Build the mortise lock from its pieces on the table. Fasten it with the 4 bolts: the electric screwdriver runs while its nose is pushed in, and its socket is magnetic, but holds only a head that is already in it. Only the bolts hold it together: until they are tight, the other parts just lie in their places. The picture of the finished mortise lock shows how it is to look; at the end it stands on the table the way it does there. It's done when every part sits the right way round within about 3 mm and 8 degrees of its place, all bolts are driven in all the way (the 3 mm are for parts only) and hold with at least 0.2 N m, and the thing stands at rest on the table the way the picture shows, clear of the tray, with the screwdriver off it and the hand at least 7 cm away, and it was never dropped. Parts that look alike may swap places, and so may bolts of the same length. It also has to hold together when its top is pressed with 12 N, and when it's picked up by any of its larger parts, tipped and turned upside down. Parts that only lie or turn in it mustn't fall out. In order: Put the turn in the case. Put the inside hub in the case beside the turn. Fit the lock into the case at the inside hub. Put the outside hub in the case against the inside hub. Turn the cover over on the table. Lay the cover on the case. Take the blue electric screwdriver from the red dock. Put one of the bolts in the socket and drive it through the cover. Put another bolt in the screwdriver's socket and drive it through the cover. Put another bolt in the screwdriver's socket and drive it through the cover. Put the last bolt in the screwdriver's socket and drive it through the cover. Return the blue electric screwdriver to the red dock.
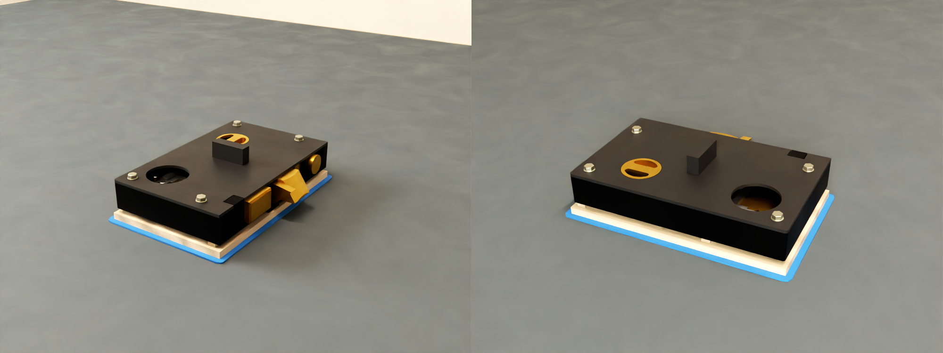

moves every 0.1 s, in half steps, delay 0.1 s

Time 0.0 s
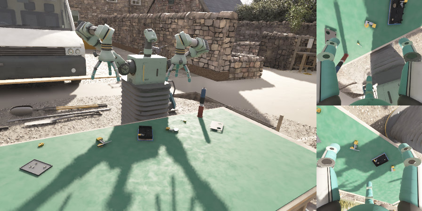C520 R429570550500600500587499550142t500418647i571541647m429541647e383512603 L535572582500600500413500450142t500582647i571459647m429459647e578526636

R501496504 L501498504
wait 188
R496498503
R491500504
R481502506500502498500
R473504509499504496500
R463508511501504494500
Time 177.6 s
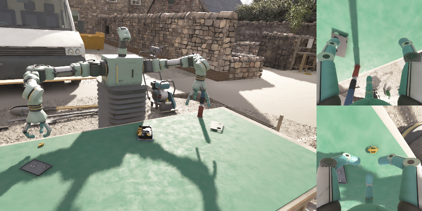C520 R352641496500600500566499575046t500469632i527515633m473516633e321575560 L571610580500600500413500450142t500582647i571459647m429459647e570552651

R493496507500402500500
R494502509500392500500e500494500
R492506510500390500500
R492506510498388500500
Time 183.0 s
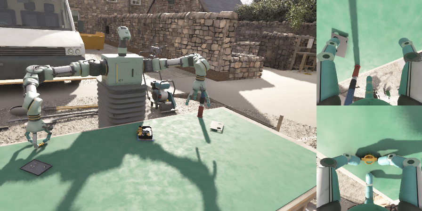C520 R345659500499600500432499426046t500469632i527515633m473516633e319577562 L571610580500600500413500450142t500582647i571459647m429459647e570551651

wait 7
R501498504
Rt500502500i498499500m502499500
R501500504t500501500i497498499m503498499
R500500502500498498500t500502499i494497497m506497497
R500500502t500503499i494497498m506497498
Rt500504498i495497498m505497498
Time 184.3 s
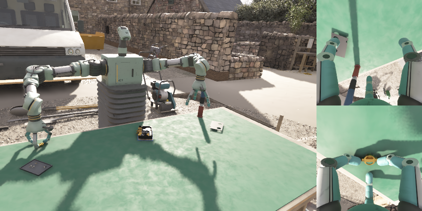C520 R345659500500600499433499426039t500471632i523513631m477513631e319577562 L571610580500600500413500450142t500582647i571459647m429459647e570551651

Rt500504499
Rt500504499i496496499m503498500
hold
Rt500504499
hold
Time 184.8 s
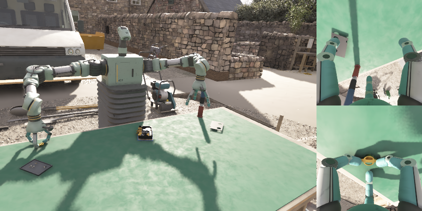C520 R345659500500600499433500426033t500472633i521514632m482510630e319577562 L571610580500600500413500450142t500582647i571459647m429459647e570551651

hold
hold
hold
hold
Ri497495498
hold
hold
hold
hold
hold
hold
hold
Ri497494497
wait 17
R501496504
R501492504
R501484504
R500472502
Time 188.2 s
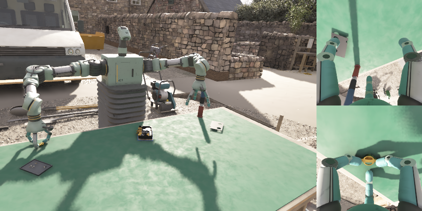C520 R345659501500600500433500426033t500472633i521513632m482510630e319577563 L571610580500600500413500450142t500582647i571459647m429459647e570551651

R505460503500502500500
R511450504500504500500
R528446509500514498500
R549446513500526498500
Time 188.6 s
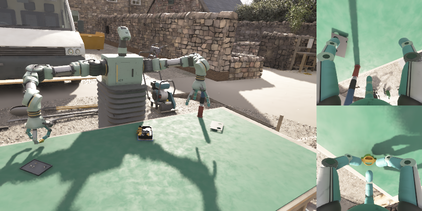C520 R347652501500600499431500428033t500472633i521513632m482510630e318575564 L571610580500600500413500450142t500582647i571459647m429459647e570551651

R577450520500540498500
R598454524502550498500
R611456530502558498500
R616458531502560498500i497494498
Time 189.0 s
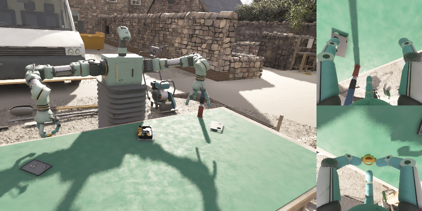C520 R362644505502600499414501449033t500472633i521513632m482510630e320575562 L571610580500600500413500450142t500582647i571459647m429459647e570551651

R616460533502562498500
R616460533501562496500
R616464533501562496500
R616466531501562496500e552498450
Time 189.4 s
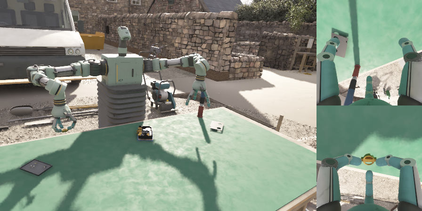C520 R382637510503600499401503484033t500472633i522513632m482510630e325575555 L571610580500600500413500450142t500582647i571459647m429459647e570551651

R618476533503562495500
R618482533503564495500
R620490534503564495500
R620494534504564497500i496495497
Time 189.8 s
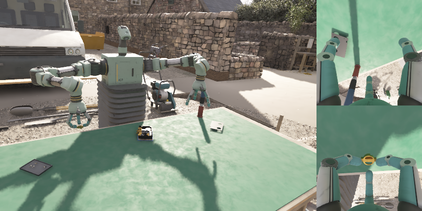C520 R403634516505600500402505522033t500472633i522513632m482510630e336576546 L571610580500600500413500450142t500582647i571459647m429459647e570551651

R622496534503564495500
R620498534504564497500
R620498532503566495500e599518451
R620496530505566495500
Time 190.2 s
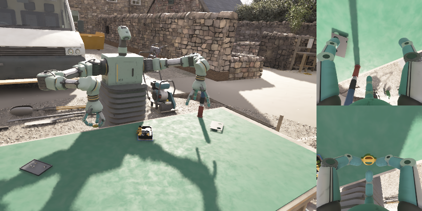C520 R424634522506600499418506557033t500472633i522513632m482510630e352580537 L571610580500600500413500450142t500582647i571459647m429459647e570551651

R620498530505566495500
R620498530505564495500
R618502533506564497500
R618506533506564497500
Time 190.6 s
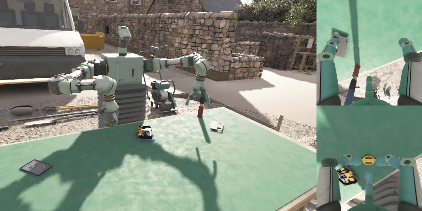C520 R445634527509600500446505584033t500472633i522513632m482510630e370583531 L571610580500600500413500450142t500582647i571459647m429459647e570551651

R616512531505564495500
R616518531505562495500
R614524532505562495500
R616524533506562497500
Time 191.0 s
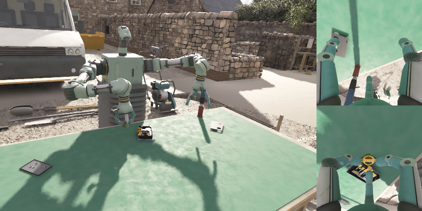C520 R466637532511599500481502598033t500472633i522513632m482510630e390590530 L571610580500600500413500450142t500582647i571459647m429459647e570551651

R616528531506562497500
R616528531505562495500
R609528528505558495500e606524525
R599528526505552495500e594512523
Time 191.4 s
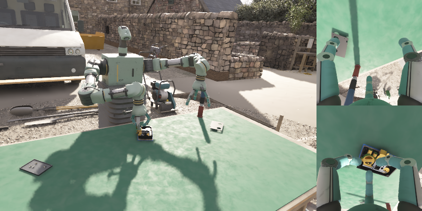C520 R486643538512599499518498598033t500472633i522513632m482510630e410596534 L571610580500600500413500450142t500582647i571459647m429459647e570551651

R575526520506542497500
R552524517504530497500e552506517
R528518509502518498500
R511516502e513496504
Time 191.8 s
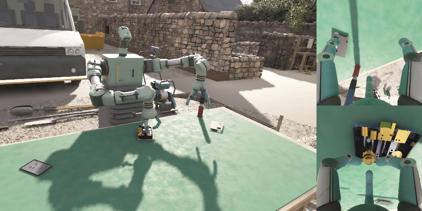C520 R498648541513599499538496592033t500472633i522513632m482510630e420596537 L571610580500600500414500450142t500582647i571459647m429459647e570551651

R500512500
hold
R498502500
hold
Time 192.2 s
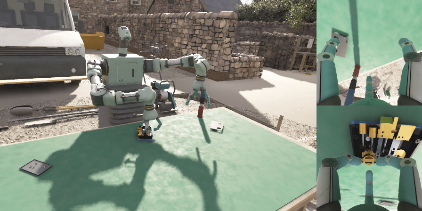C520 R498649541513599499539496592033t500472633i522513632m482510630e420596537 L571610580500600500413500450142t500582647i571459647m429459647e570551651

hold
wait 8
Ri495495496
hold
hold
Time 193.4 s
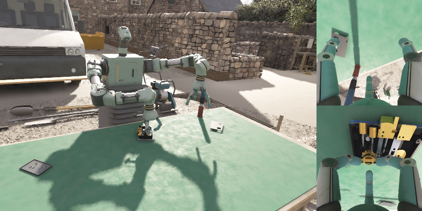C520 R498650541513599499539496592033t500472633i521513632m482510630e420596537 L571610580500600500413500450142t500582647i571459647m429459647e570551651

Ri496494497
hold
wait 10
Ri497494498
hold
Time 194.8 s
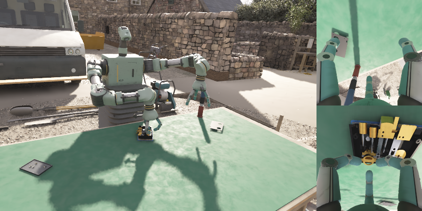C520 R498650541513599499539496592033t500472633i521513632m482510630e420596537 L571610580500600500413500450142t500582647i571459647m429459647e570551651

Ri497494497
hold
hold
hold
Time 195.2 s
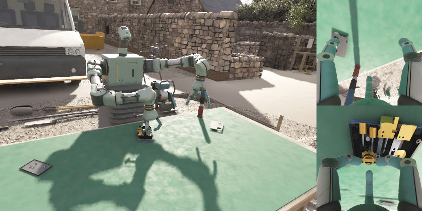C520 R498650541513599499539496592033t500472633i522513632m482510630e420596537 L571610580500600500413500450142t500582647i571459647m429459647e570551651

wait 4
R496498501
R496500501500502498500
R496504501497504496500
R498506500497506494500
R498508500495506495500
R498506500
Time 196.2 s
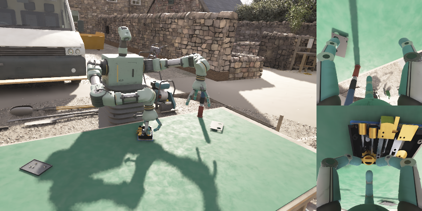C520 R498651540515599498541496591033t500472633i522513632m482510630e419598537 L571610580500600500413500450142t500582647i571459647m429459647e570551651

R496508501
R496506501
R494504501498500500500
R494502501498500502500
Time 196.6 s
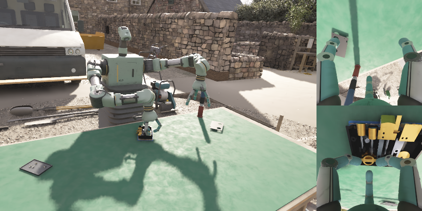C520 R498652540516599496542497591033t500472633i522513632m482510630e419599537 L571610580500600500413500450142t500582647i571459647m429459647e570551651

R494500503499500504500
R496500503500500508500
R498500502500500512500
R500500500499500514500
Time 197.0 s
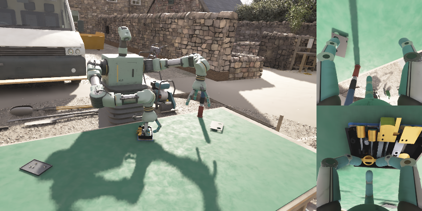C520 R498653540513599495542499591033t500472633i522513632m482510630e420598537 L571610580500600500413500450142t500582647i571459647m429459647e570551651

R500500502500500512500
R500498502500500508500
R500498502
R500498502
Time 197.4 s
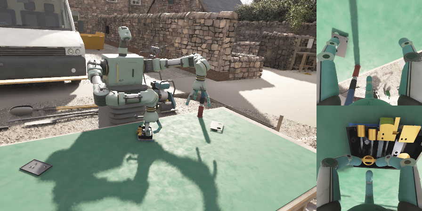C520 R498654541506600495542502591033t500472633i522513632m482510630e424596538 L571610580500600500413500450142t500582647i571459647m429459647e570551651

hold
hold
hold
hold
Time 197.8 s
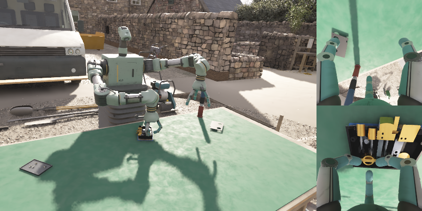C520 R498654541506600495542502591033t500472633i522513632m482510630e424596538 L571610580500600500413500450142t500582647i571459647m429459647e570551651

hold
hold
hold
hold
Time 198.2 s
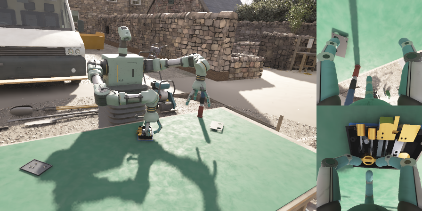C520 R498654541506600495542502591033t500472633i522512632m482510630e425596538 L571610580500600500413500450142t500582647i571459647m429459647e570551651

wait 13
Ri496495498
hold
hold
hold
hold
hold
hold
hold
hold
hold
Rt500503499i497496498
Rt500501500i499499500
Rt500499500i501500500m499500500
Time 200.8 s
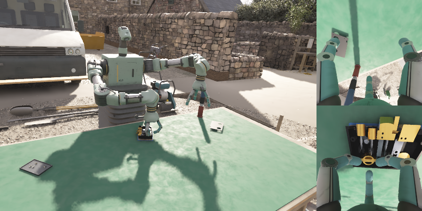C520 R498654541506600495542502591033t500472633i522512632m482510630e425596538 L571610580500600500413500450142t500582647i571459647m429459647e570551651

Rt500498500i502501500m498501500
R498498500
Rt500499500
Rt500497500i505503501m494504501
Ri506504501m493504501
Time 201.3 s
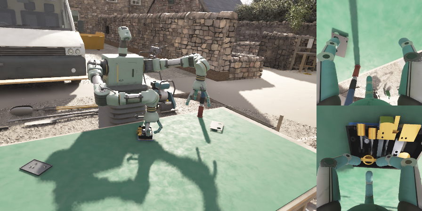C520 R498654541506600495542502591037t500470633i523513632m480511631e425596538 L571610580500600500413500450142t500582647i571459647m429459647e570551651

Rt500499499i506504501m494504501
Ri505504501m496502501
Ri504503502
Ri504502502
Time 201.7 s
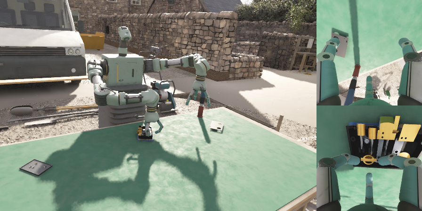C520 R498653541506600495542502591048t500468632i528516632m473515632e425596538 L571610580500600500413500450142t500582647i571459647m429459647e570551651

R498496500
R498488500
R498478500
R498464502i501501501
R496456503i497499499
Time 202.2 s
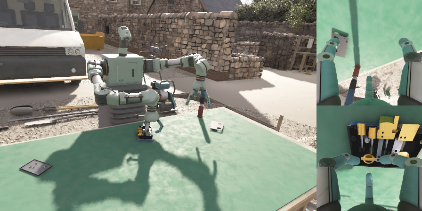C520 R498652540506600495542502591050t500468632i531518634m473515632e425594538 L571610580500600500413500450142t500582647i571459647m429459647e570551651

R496458503i497498499
R496468501i497498499
R498480500
hold
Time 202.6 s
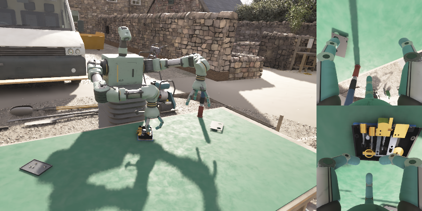C520 R498645541506600495542502591047t500468632i528516633m473515632e425590537 L571610580500600500413500450142t500582647i571459647m429459647e570551651

hold
hold
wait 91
R498494500
R498488500
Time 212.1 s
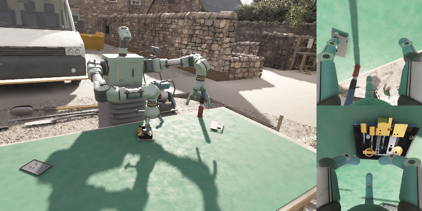C520 R498645541506600495542502591047t500468632i528516633m473515632e425590537 L571610580500600500413500450142t500582647i571459647m429459647e570551651

R498478500
R498470500
R498464500
R496466503
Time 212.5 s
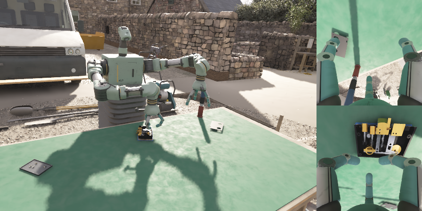C520 R499641540506600495542502591047t500468632i528516633m473515632e425587537 L571610580500600500413500450142t500582647i571459647m429459647e570551651

R496472503
R496482503
hold
R498496500
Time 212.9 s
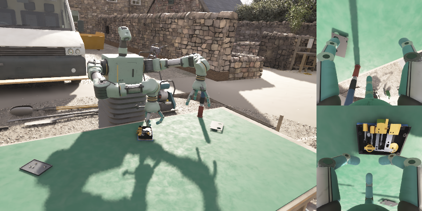C520 R498637541506600495542502591047t500468632i528516633m473515632e425585536 L571610580500600500413500450142t500582647i571459647m429459647e570551651

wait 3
B500502500
B500507500
B500514500
B500522500
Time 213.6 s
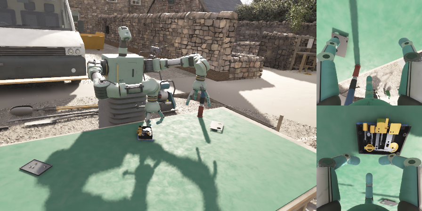C520 R499637541506600495542502591047t500468632i528516633m473515632e427585537 L572610581500600500413500450142t500582647i571459647m429459647e572551652

B500529500
B500536500
B500542500
B500549500
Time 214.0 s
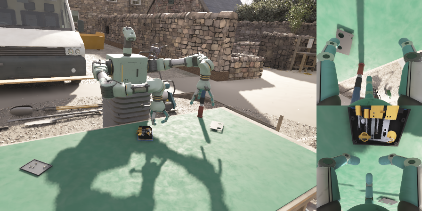C520 R510637547506600495542502591047t500468632i528516633m473515632e439585544 L583610587500600500413500450142t500582647i571459647m429459647e584551659

B500554500
B501559500
B501563500
B501567500
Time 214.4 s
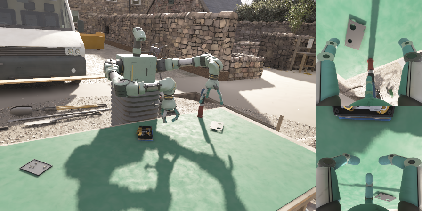C520 R529637558506600495542502591047t500468632i528516633m473515632e459585555 L601610598500600500413500450142t500582647i571459647m429459647e603551670

B500570500
B500572501
B500574501
B500574500
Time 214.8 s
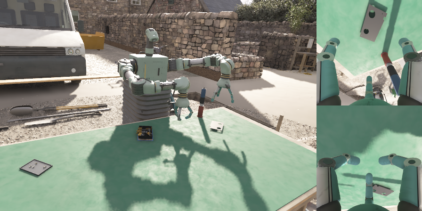C520 R553637572506600495542502591047t500468632i528516633m473515632e483585569 L626610612500600500414500450142t500582647i571459647m429459647e628551684

B500574500
B501572500
B501571500
B501568500
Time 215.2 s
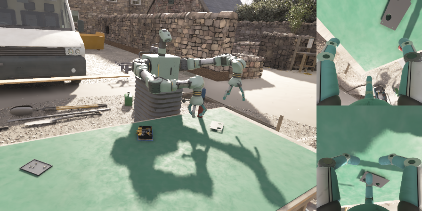C520 R579637586506600495542502591047t500468632i528516633m473515632e508585583 L651610626500600500414500450142t500582647i571459647m429459647e653551698

B500565500
B500560500
B500556500
B500551500
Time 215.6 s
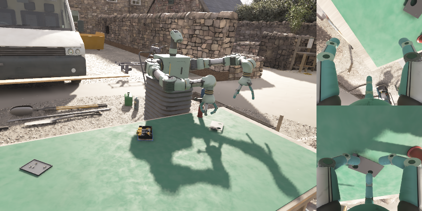C520 R600637599506600495542502591047t500468632i528516633m473515632e529585596 L673610639500600500414500450142t500582647i571459647m429459647e674551710

B500545500
B500538500
B500531500
B500524500
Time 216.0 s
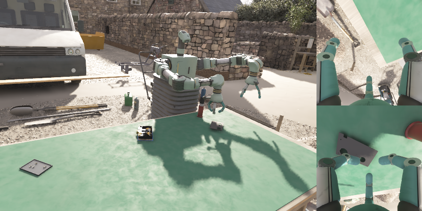C520 R615637608506600495542502591047t500468632i528516633m473515632e543585604 L688610647500600500414500450142t500582647i571459647m429459647e688551718

B500517500
B500510500
hold
hold
